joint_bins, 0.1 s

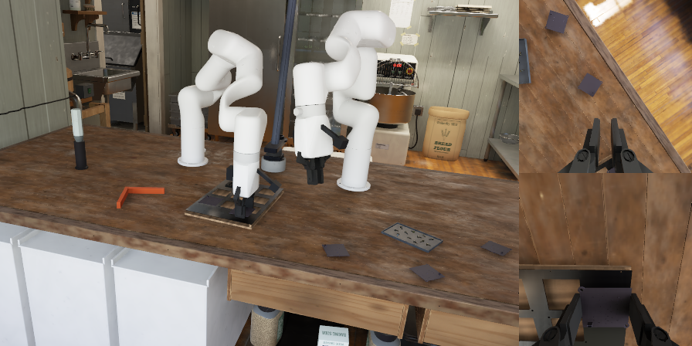R joints 75 42 -43 101 35 52 -69, 505 34 52, 0 0 -100, 100 -8 0, 60. L joints 38 8 -25 113 -12 52 76, 587 245 215, 18 19 -96, 82 -57 4, 14. Camera 1652 373 604, -91 -24 -35, -27 96 5

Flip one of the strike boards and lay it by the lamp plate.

128 128 128 128 128 128 128 145 125 134 126 128 140 128 145 40
